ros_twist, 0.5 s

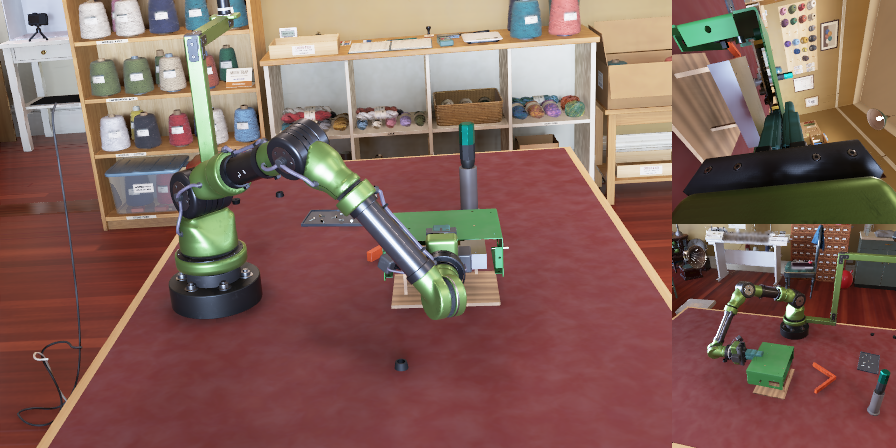R 420 -71 133, 4 100 8, 0 -8 100, 6. Camera 380 -1506 680, -9 94 -34, 99 7 -8

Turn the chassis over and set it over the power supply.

twist: {linear: {x: 0.002, y: 0.002, z: -0.073}, angular: {x: 0.00, y: 0.00, z: 0.00}}
gripper: {position: 0.000}
